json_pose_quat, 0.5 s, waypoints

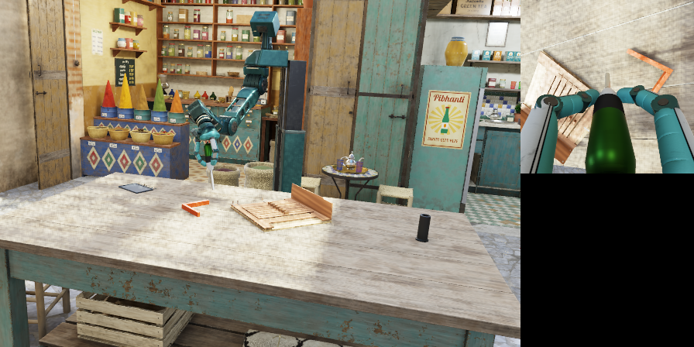R 342 551 217, -12 25 -96, 36 -89 -28, 26, tips 0 -20 151, 20 11 152, -18 11 151. Base. Camera 468 2332 605, -18 -96 -23, -98 17 5
{"arm": {"position": [0.342, 0.551, 0.217], "rotation": [0.136, -0.972, -0.190, 0.035], "gripper": 0.026, "thumb": [0.000, -0.020, 0.151], "index": [0.020, 0.011, 0.152], "middle": [-0.018, 0.011, 0.151]}, "base": [0.000, 0.000, 0.000]}

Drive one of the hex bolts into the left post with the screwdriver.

{"arm": {"position": [0.444, 0.431, 0.149], "rotation": [0.265, -0.949, -0.171, -0.023], "gripper": 0.011, "thumb": [0.001, 0.007, 0.136], "index": [-0.016, -0.012, 0.123], "middle": [0.016, -0.004, 0.128]}}
